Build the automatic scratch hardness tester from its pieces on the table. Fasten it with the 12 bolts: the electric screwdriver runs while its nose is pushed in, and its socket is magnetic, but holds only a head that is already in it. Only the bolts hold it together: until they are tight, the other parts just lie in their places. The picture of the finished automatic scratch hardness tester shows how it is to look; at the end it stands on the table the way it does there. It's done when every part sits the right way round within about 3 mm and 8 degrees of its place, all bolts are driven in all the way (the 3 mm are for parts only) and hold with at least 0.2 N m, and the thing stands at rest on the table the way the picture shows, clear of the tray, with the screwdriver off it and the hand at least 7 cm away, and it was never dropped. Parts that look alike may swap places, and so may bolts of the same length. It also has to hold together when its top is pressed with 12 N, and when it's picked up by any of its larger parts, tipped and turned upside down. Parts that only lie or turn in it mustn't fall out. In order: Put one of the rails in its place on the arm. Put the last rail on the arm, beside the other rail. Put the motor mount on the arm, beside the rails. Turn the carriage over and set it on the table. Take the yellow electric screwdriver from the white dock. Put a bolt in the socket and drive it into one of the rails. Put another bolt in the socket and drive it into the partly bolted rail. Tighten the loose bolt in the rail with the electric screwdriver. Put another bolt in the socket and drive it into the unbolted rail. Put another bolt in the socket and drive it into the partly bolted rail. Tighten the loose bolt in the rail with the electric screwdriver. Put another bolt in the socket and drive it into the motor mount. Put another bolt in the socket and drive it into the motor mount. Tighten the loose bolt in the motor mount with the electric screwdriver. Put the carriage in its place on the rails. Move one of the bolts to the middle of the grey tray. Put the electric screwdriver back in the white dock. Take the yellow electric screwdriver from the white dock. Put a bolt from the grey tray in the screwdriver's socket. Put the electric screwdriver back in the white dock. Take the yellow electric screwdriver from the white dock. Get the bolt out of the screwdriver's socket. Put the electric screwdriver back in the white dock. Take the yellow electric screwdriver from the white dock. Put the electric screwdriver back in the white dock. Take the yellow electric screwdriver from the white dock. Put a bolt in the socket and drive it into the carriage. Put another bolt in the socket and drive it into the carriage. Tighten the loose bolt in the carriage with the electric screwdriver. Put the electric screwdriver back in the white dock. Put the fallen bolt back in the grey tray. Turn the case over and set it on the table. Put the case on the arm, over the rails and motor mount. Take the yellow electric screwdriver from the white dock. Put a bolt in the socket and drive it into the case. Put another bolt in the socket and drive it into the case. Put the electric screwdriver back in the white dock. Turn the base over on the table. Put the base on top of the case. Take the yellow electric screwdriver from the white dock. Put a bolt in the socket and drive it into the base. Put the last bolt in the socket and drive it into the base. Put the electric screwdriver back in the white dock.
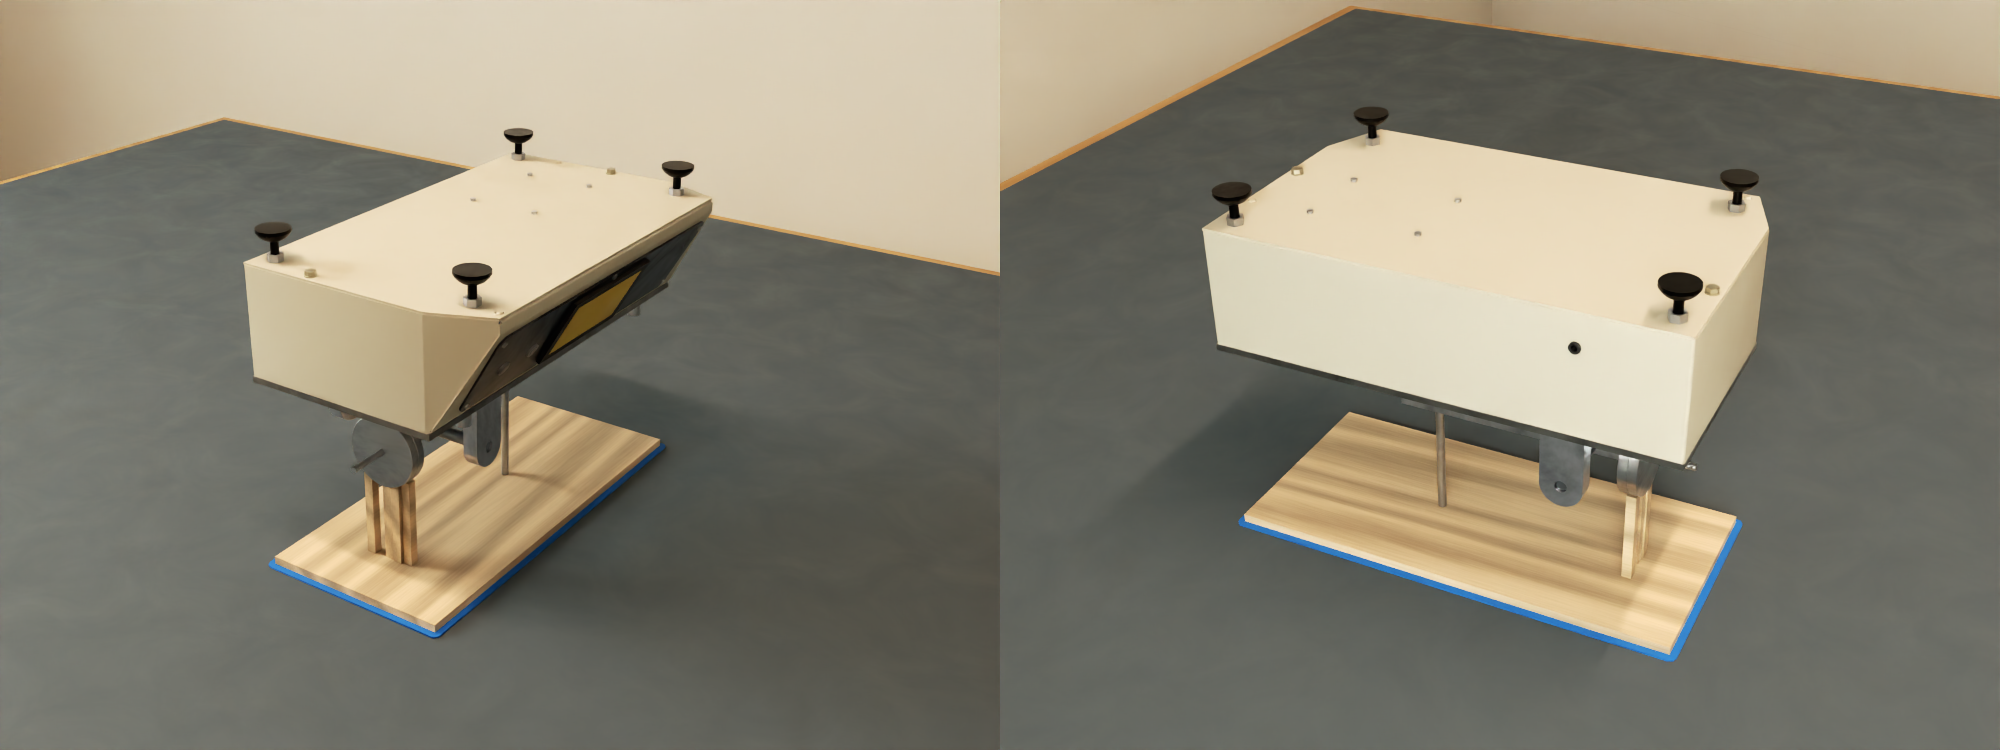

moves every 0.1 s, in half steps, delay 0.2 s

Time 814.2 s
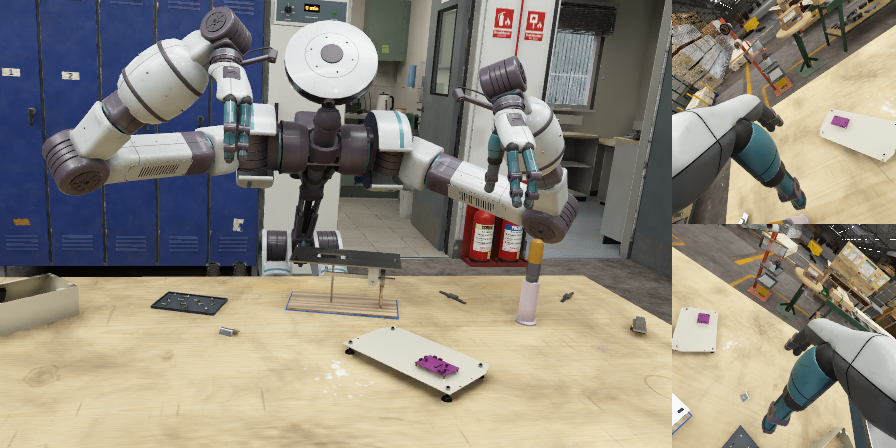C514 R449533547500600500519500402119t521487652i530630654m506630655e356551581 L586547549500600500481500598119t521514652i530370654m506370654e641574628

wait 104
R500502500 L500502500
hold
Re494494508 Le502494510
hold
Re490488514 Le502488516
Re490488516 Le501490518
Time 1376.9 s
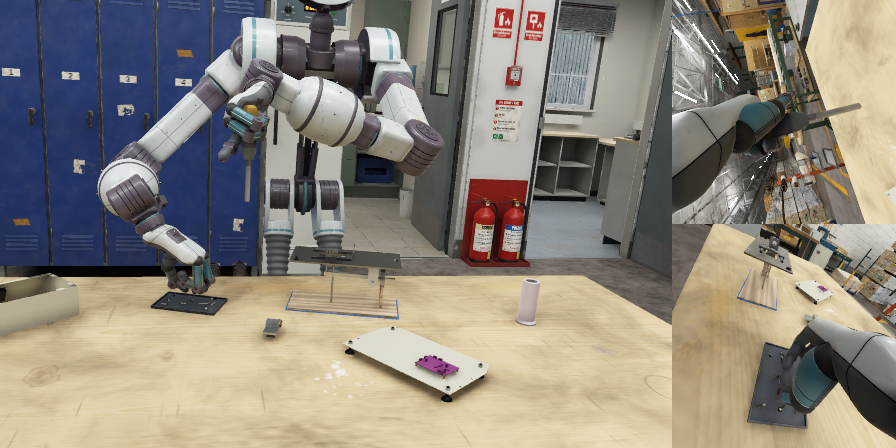C514 R420620572505599512592500461000t524545633i527572635m509554593e356568678 L467528541563541434571505570000t585382598i531459587m508456569e551537638

Ri500498499m500500496
Rt500502500m500500496
R500502500500502500500t500498501i500502502m500499504
R500500500m500499505
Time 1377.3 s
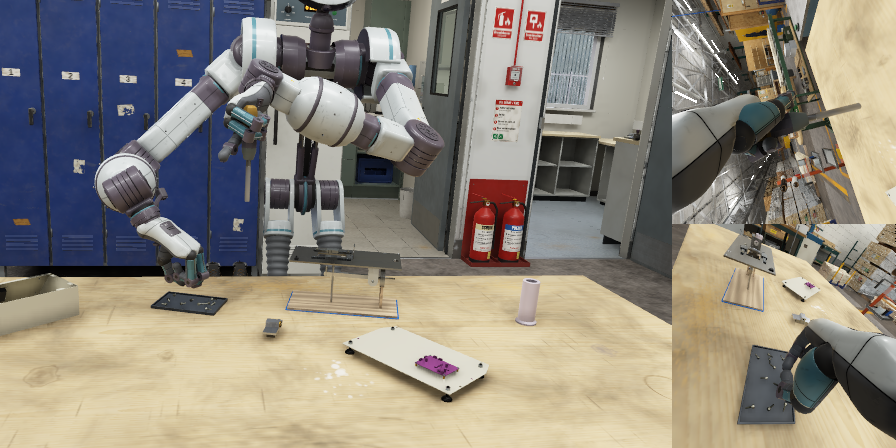C514 R419616569506599512589500454000t524548632i528569633m509554588e355567677 L467528541563541434571505570000t585382598i531459587m508456569e551537638

Rt500497501m500499504
Rm500501503
Rt500499501
hold
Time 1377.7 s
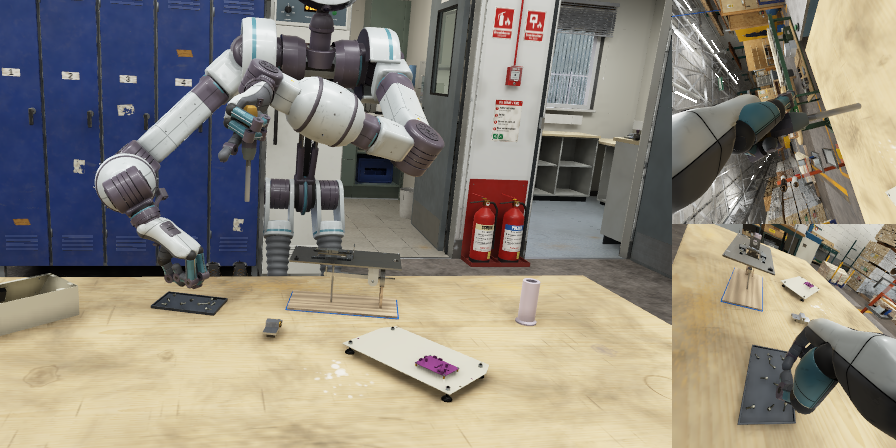C514 R419616569506599512588500453000t524546633i528571635m509553591e355567678 L467528541563541434571505570000t585382598i531459587m508456569e551537638

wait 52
Rt500499500i499501500
R500500502500508500500t500498500i499502500
R500502502500518500500
R501504506500536500500
R502506511498550502500t500499500i500501500
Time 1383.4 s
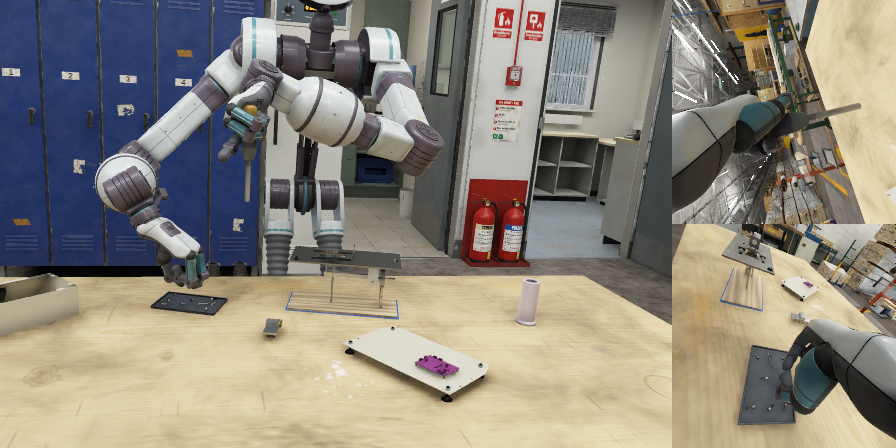C514 R419616569506599512587500452000t524545633i527572635m509554593e355567678 L467528541563541434571505570000t585382598i531459587m508456569e551537638

R502506513498562502500
R502506513498568500500e506534564
R502506511498568500500
R502508511498568500500
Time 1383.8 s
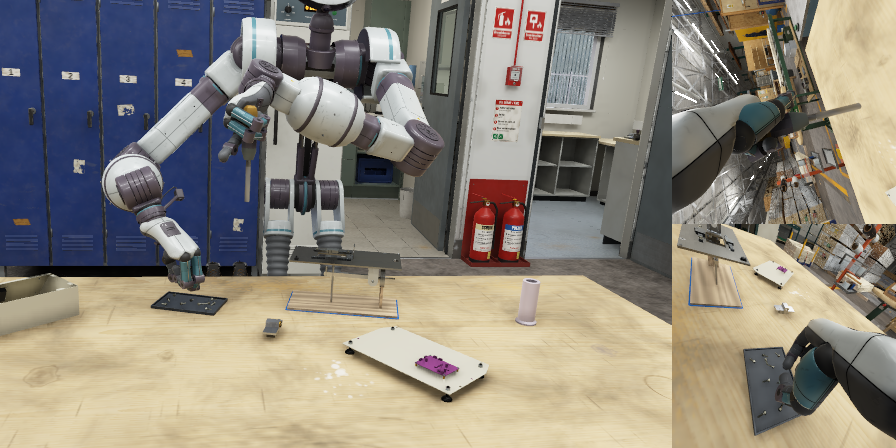C514 R419618571509599509566501425000t524543633i527573635m509554593e353570688 L467528541563541434571505570000t585382598i531459587m508456569e551537638

R502506509500570502500e557558552
R502508511500570502500
R502506511500570502500
R502508511499570504500
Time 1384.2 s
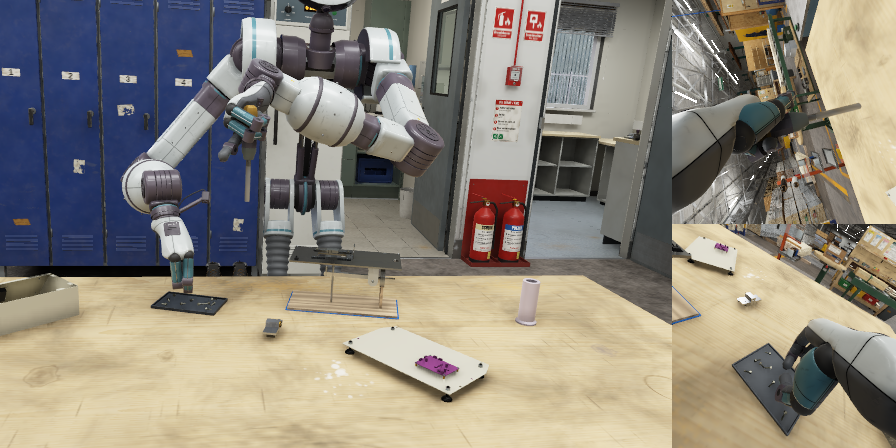C514 R419619572513599504522501402000t524543633i527573635m509554593e360580700 L467528541563541434571505570000t585382598i531459587m508456569e551537638

R504506511499570504500
R504506511499570504500
R504508511499570504500
R506508511501568504500
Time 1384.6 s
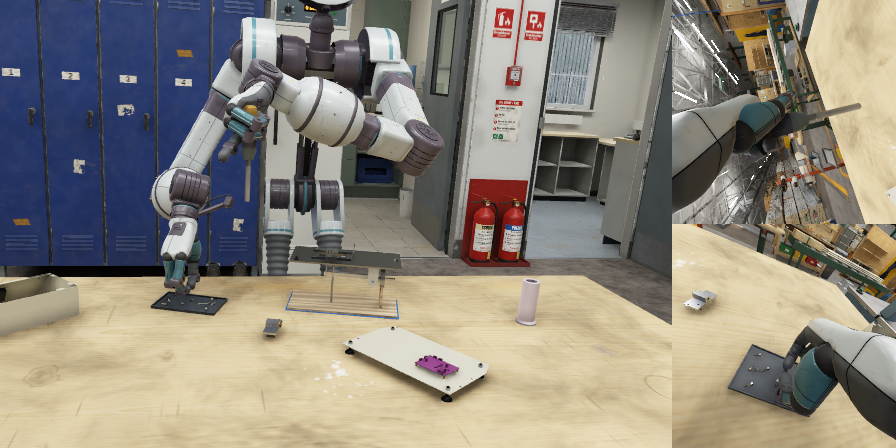C514 R419620574514599497472501404000t524543633i527573635m509554593e379593707 L467528541563541434571505570000t585382598i531459587m508456569e551537638

R506508509502568502500
R506508509502570502500e587518474
R506512509501566504500e552506465
R503514507501558504500e530498463
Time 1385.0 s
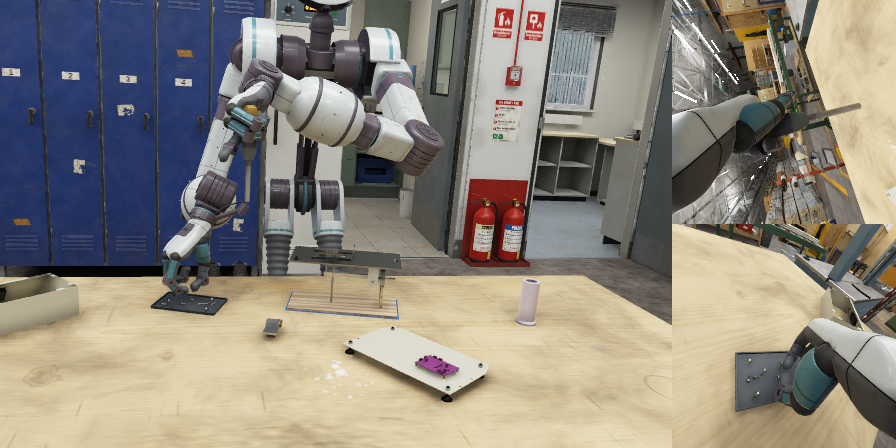C514 R420622576511599491429501429000t524543633i527573635m509554593e401601707 L467528541563541434571505570000t585382598i531459587m508456569e551537638

R503518505502540502500e514496470
R504522503502524502500e502496480
R502522502
R500510500502504500500
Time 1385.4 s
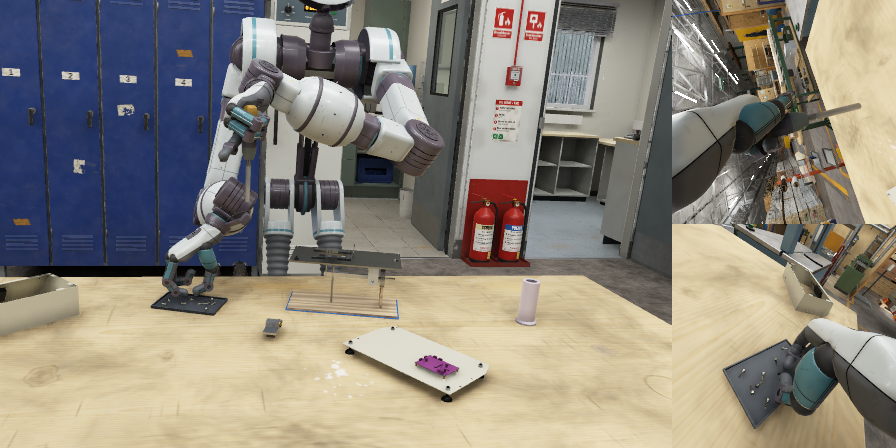C514 R420625577506599488407501463000t524543633i527573635m509554593e409601701 L467528541563541434571505570000t585382598i531459587m508456569e551537638

R500506500
hold
hold
hold
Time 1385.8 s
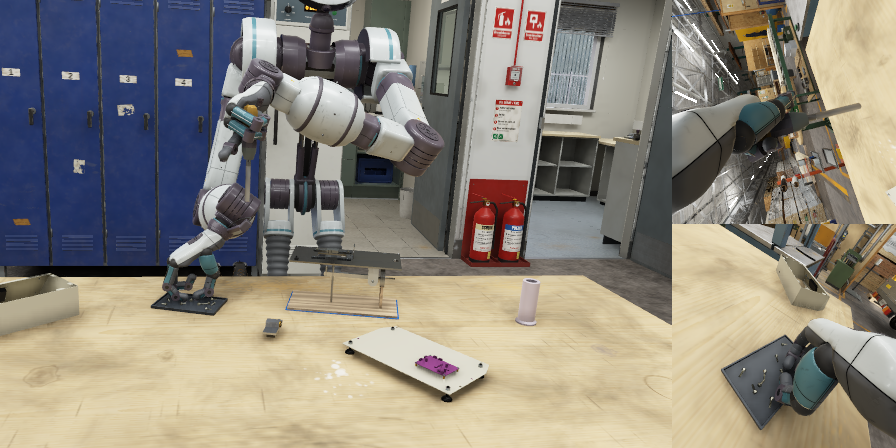C514 R420627578504599488405500468000t524544633i527573635m509554593e409601700 L467528541563541434571505570000t585382598i531459587m508456569e551537638

hold
Ri500500501
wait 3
Ri499501501
Rt499499501
R500502500
hold
Rt500499501
hold
R502502502
Rt500503500i500496500
Rt500505500i501495500
R500502500i501495500
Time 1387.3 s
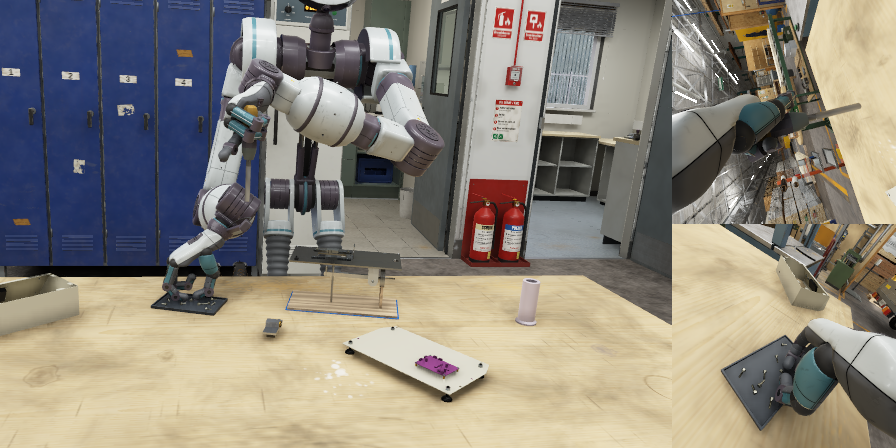C514 R420627578504599488405500468000t524543633i527573636m509554593e409601700 L467528541563541434571505570000t585382598i531459587m508456569e551537638

Rt500504500i500495500
R500502500t500503500i500496500
Rt500503500
Rt500501499i500498499m500500499
